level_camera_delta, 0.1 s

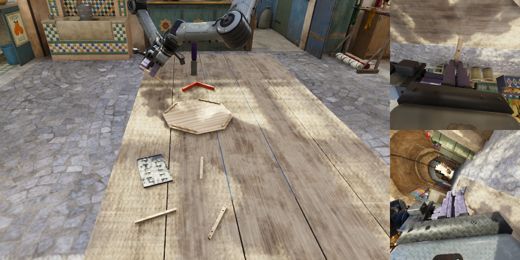R -252 413 1220, -13 0 -99, -57 82 8, 8. L -202 439 1203, -56 82 8, -14 1 -99, 8. Base. Camera 595, 0 54 84, 100 -1 0

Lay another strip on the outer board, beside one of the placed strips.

R500500500500500500518 L500500500500500500492 B500500500
